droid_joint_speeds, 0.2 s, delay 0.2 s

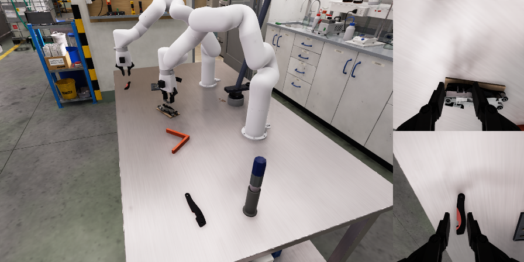R joints 0 34 -24 97 17 52 -107, 612 -534 85, 0 0 -100, -97 25 0, 30. L joints 49 24 1 114 1 41 81, 402 -75 63, -1 -1 -100, -53 85 -1, 47. Camera 621 1123 645, -26 -79 -56, -95 31 0

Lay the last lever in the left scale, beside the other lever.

[0.00, 0.00, 0.00, 0.00, 0.00, 0.00, 0.00, 0.67, 0.00, 0.02, 0.00, 0.00, 0.00, -0.01, 0.00, 0.60]
